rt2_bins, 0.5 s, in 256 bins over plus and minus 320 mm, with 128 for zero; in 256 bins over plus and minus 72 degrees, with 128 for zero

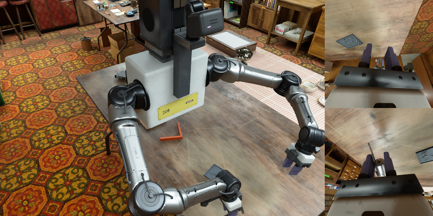R 456 2 106, 15 13 -98, -96 24 -11, 26. L 487 304 195, -3 -32 -95, 95 -31 8, 35. Base. Camera 796 -517 1083, -67 41 -62, 54 84 -2

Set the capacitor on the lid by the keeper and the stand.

0 130 136 146 164 125 82 255 131 99 142 102 153 160 161 128 128 128
